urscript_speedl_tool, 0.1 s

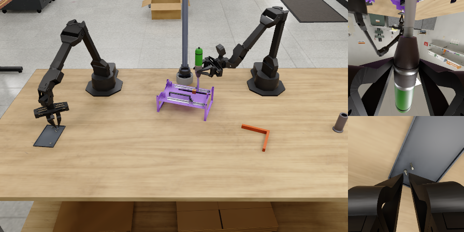R -574 928 1087, 0 100 0, -91 0 -41, 9. L 109 748 1295, -93 -5 -37, 37 1 -93, 36. Camera 956, -1 63 78, 100 1 0

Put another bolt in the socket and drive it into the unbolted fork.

speedl(in_tool([0.000, 0.000, 0.000, 0.00, 0.00, 0.00]), a=5) # right
rq_move(220) # right
speedl(in_tool([0.000, 0.000, 0.000, 0.00, 0.00, 0.00]), a=5) # left
rq_move(154) # left
